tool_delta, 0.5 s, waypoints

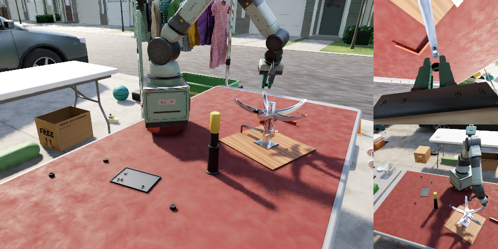R 362 311 1183, 3 91 42, -100 1 6, 18. Camera 548, 0 40 92, 100 -1 0

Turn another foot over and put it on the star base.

R503500506500500500496
